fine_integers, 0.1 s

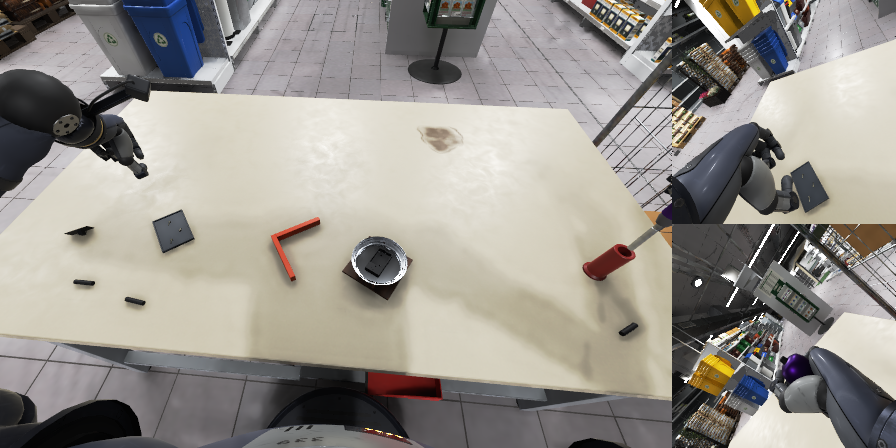R 512 -509 1060, 47 88 5, 88 -47 -1, 0, tips 34 60 106, 20 36 73, 5 36 72, -9 32 64, -22 31 61. L 521 404 996, 9 -6 -99, -82 -56 -4, 14, tips 16 -23 107, 18 -63 108, 6 -43 74, -10 -40 66, -21 -39 60. Base. Camera 124 4 1362, 60 4 -80, 7 -100 0
51199,-50905,105964,-15168,-8994,-15878,0,3369,5961,10563,1956,3590,7263,537,3550,7183,-918,3203,6445,-2166,3064,6093,52148,40447,99619,27644,-14622,1629,1443,1647,-2345,10654,1774,-6251,10795,598,-4324,7433,-987,-4014,6631,-2089,-3863,5983,0,0,0

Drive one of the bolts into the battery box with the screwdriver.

51708,-46530,107893,-14366,-8750,-15591,0,3319,7144,9864,2164,4403,5171,648,4089,5017,-919,4191,5023,-2270,4177,4819,52302,42264,94828,28986,-11609,2079,698,1785,-2981,10640,1769,-5995,10796,616,-4342,7478,-986,-4053,6658,-2058,-3858,5992,4,0,4
